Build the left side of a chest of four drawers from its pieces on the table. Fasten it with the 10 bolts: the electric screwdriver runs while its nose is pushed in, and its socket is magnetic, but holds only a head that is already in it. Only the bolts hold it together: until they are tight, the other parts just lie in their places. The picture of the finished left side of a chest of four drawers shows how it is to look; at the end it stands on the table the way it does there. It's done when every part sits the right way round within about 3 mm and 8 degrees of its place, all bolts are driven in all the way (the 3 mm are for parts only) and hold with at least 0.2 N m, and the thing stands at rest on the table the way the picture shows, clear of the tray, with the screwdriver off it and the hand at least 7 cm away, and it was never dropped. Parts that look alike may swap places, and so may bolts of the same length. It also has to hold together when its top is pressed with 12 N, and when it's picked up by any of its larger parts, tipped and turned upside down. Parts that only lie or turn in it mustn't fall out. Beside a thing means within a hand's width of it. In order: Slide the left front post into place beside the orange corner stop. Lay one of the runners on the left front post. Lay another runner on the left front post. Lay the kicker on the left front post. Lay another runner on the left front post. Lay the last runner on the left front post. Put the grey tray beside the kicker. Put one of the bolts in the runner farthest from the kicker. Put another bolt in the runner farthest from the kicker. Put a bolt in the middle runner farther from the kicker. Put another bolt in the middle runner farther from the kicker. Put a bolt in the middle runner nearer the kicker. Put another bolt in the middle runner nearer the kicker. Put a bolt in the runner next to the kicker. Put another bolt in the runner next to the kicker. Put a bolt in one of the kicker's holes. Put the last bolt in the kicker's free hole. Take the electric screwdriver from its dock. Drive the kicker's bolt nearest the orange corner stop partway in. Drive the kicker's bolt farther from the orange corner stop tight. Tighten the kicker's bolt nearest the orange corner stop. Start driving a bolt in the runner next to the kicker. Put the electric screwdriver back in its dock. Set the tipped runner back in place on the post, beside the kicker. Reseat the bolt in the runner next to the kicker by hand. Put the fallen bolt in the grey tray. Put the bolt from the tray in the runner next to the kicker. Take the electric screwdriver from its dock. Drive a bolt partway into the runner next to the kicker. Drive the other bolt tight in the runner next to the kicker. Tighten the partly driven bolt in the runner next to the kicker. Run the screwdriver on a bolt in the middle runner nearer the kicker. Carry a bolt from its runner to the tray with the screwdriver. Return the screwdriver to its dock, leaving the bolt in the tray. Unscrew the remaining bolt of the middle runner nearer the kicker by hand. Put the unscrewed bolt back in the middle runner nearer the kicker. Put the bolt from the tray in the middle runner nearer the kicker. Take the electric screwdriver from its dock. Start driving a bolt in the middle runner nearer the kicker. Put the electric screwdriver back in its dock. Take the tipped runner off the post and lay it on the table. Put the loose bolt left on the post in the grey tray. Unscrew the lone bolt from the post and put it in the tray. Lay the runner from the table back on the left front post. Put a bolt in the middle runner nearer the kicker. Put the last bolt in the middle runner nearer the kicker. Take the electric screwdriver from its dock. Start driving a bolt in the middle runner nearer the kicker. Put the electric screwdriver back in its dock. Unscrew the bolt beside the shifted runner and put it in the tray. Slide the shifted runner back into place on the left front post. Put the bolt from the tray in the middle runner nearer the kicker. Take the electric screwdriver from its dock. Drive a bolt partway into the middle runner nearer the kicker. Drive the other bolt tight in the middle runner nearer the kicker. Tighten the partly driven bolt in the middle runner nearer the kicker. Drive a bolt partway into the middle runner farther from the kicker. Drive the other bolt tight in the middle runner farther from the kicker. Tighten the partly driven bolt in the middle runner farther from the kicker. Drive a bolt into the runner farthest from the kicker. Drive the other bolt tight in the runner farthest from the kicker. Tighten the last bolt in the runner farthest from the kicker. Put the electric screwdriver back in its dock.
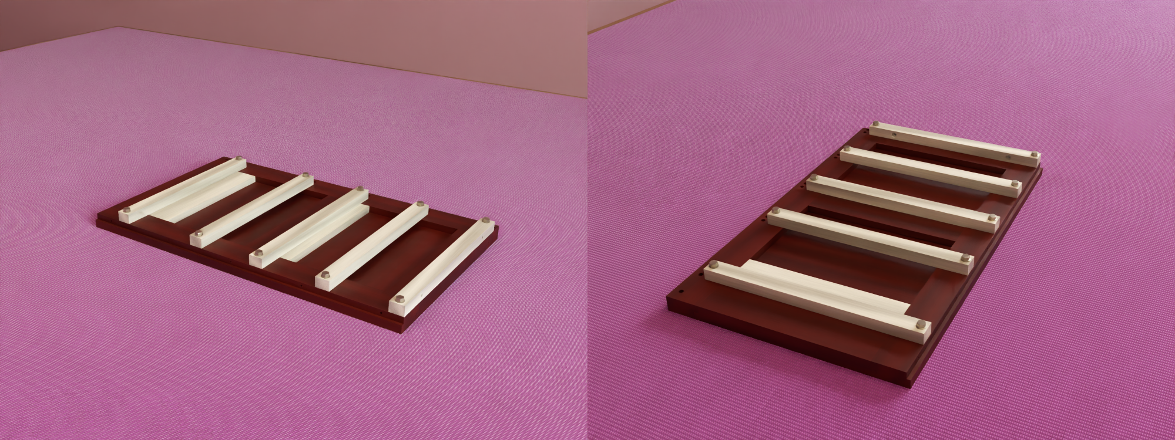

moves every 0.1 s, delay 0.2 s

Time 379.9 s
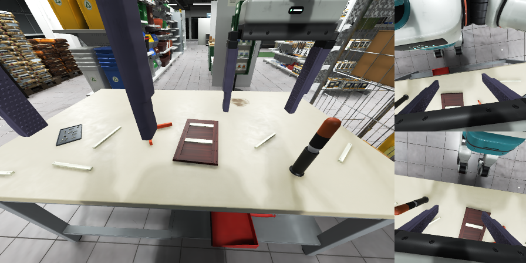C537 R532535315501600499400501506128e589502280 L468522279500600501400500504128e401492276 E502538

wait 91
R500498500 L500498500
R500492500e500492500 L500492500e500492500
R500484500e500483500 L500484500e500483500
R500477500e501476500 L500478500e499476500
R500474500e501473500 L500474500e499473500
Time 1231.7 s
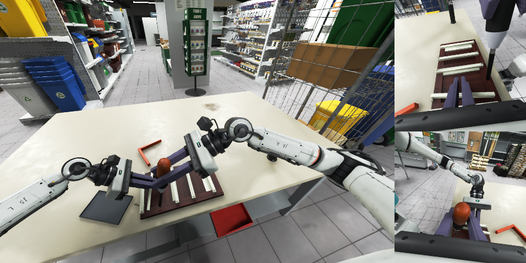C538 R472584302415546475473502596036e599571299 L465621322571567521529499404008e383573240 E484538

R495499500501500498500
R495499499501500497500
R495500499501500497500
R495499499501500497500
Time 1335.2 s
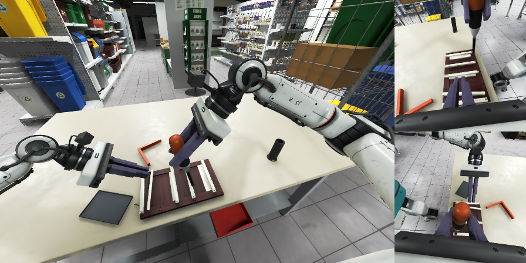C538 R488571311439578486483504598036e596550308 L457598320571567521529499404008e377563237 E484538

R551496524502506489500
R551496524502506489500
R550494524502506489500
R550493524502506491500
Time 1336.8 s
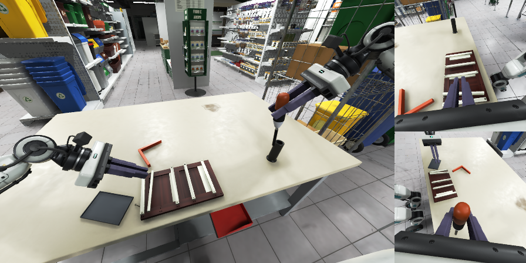C538 R569556351437577514520499598036e626538277 L455596320571567520528499404008e374560238 E484538

R534497518501504508500
R522503513501503505500
R510509506
R503510502
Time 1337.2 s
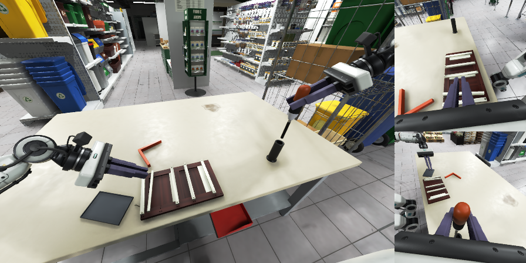C538 R587553360427566520528501596036e625539279 L455596320571567520528499404008e374560238 E484538

hold
hold
hold
hold
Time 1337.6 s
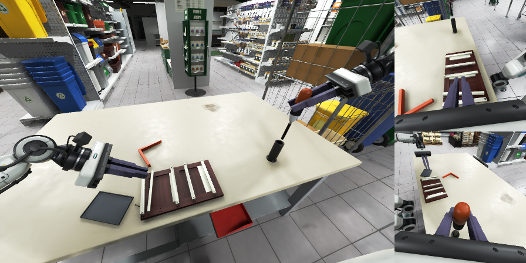C538 R590556362427565521529501596036e625539279 L455596320571567520528499404008e374560238 E484538

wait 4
R500503500
R499510499
R499518499
R500525499
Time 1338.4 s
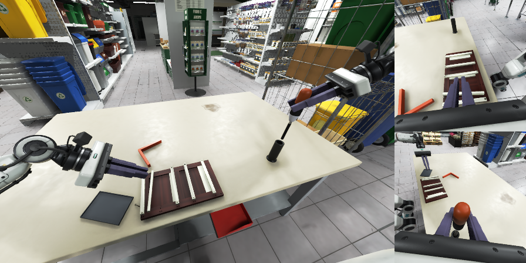C538 R589557362427565521529501596036e625539279 L455596320571567520528499404008e374560238 E484538

R501530499
R501533500
R500534500
R500533499
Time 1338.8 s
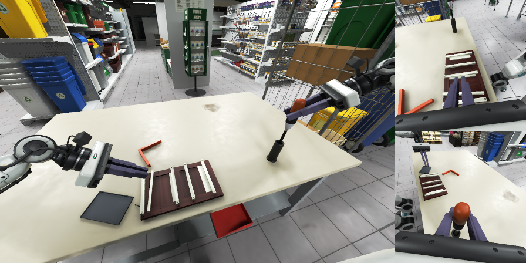C538 R589568362427565521529501596036e627541276 L455596320571567520528499404008e374560238 E484538

R500529499
R500521499
R500514500
R501509500
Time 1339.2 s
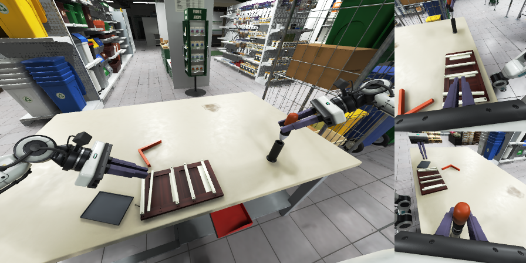C538 R589582362427564521529501596036e628543273 L455596320571567520528499404008e374560238 E484538

R500507500
R500506499
R500505499
hold
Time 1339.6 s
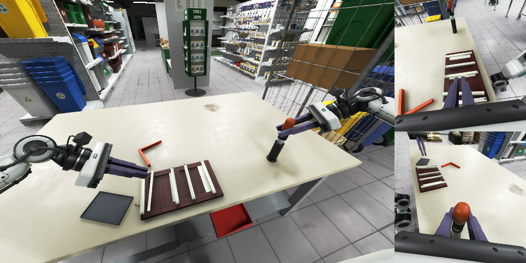C538 R589587362427565521529501596036e628544273 L455596320571567520528499404008e374560238 E484538

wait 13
R500500499
R499500499500500500535
hold
hold
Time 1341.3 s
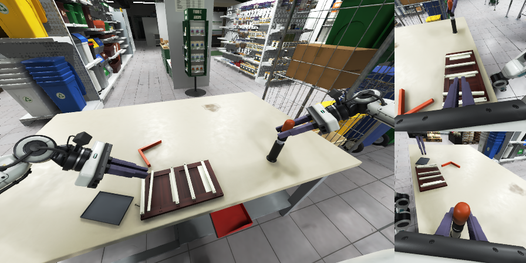C538 R589589362427565521529501596036e628544273 L455596321571567520528499404008e374560238 E484538

hold
hold
hold
R501498501
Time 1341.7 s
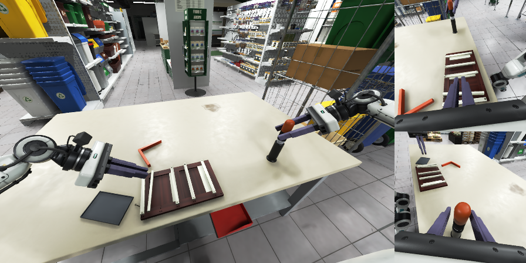C538 R589589362427565521529501596067e628544273 L455596320571567520528499404008e374560238 E484538

R506494499
R513489496
R519484494
R522481494
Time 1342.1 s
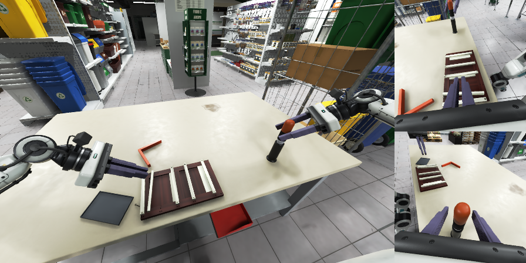C538 R590588362427565521529501596071e628544273 L455596321571567520528499404008e374560238 E484538

R523480494
R522481494
R517485495
R511489497
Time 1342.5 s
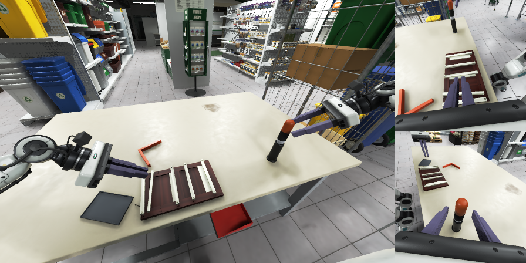C538 R599580359427565522529501596071e628542272 L455596321571567520528499404008e374560238 E484538

R506495499
hold
R500500500
hold
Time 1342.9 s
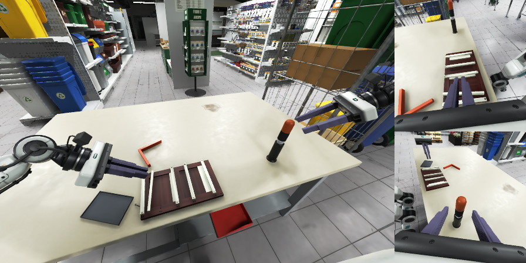C538 R605575357427565522529501596071e628541273 L455596320571567520528499404008e374560238 E484538

hold
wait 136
R500495500500500501460 L496500498
R500485500500500500460 L488500493
R499473500500500500460 L477500487
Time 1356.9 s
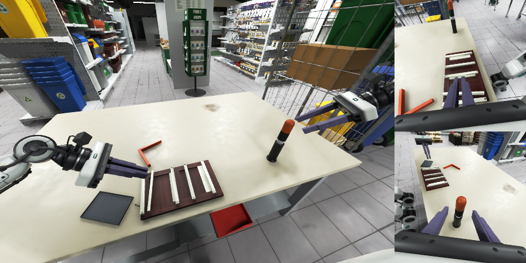C538 R605575357427565521529501596071e628541273 L455596320571567520528499404008e374560238 E484538

R498461500 L466501482
R490463498502498498464 L460501478
R474478495505493494500 L457501476
R461492492508490491500 L456501475
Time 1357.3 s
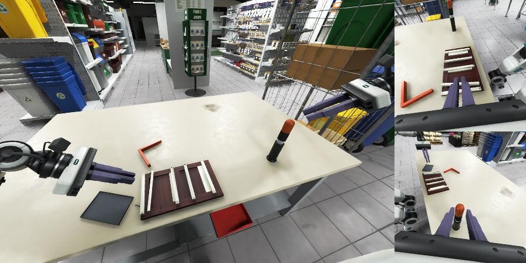C538 R604562357427564522529500596030e627540276 L443596314571567521528499404008e371559231 E484538

R455499492510488490500 L455502475
R454500491510487490500 L456502475
R454500491509487490500 L459502477
R454500491509487491500 L466502481499501501500
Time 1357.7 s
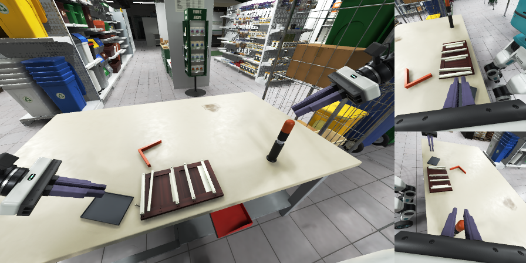C538 R587558354433572519512486598020e628538273 L423596304571567521529499404008e366554216 E484538

R455499491509486491500 L475501487
R455499491508486490500e491501517 L485500492
R454500492508486490500
R454500492507485491500
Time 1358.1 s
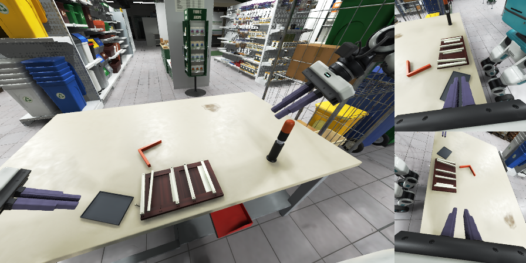C538 R567558351442580516489472596020e627539276 L410597297571568520528499404008e365550208 E484538

R456500491506485491500
R456499491506485491500
R455499490506485491500
R455503491506485491500
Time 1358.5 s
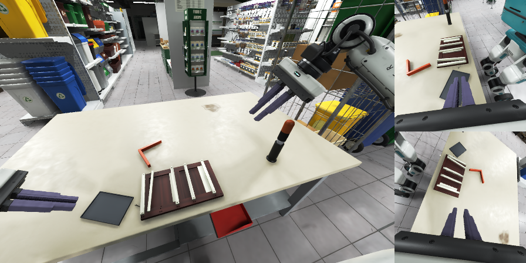C538 R548558347451586513464466587020e620541287 L409597296571568520528499404008e365549207 E484538

R456508491506485492500
R456514491505485492500
R458521491504485492500 L500500500
R459527492504485492500e470503518
